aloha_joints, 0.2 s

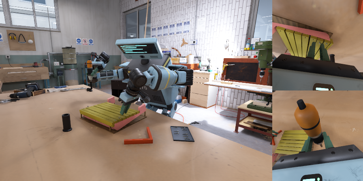R joints 113 47 -42 129 -124 99 52, 549 -213 1028, 81 14 -57, 18 -98 1, 35. L joints 134 34 -95 63 -60 81 118, 661 202 867, 0 -45 -90, 100 1 -1, 16. Torso joints 260. Base. Camera 1240 719 1153, -78 -59 -22, -60 80 0
[2.337, 0.596, -1.650, 1.092, -1.055, 1.410, 2.055, 0.15, 1.964, 0.823, -0.725, 2.254, -2.162, 1.721, 0.909, 0.32, 0.260, 0.000, 0.000, 0.000]

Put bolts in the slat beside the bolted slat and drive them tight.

[2.426, 0.621, -1.741, 1.161, -1.096, 1.476, 2.159, 0.12, 2.002, 0.682, -0.826, 2.143, -2.302, 1.743, 0.952, 0.00, 0.260, 0.000, 0.000, 0.000]
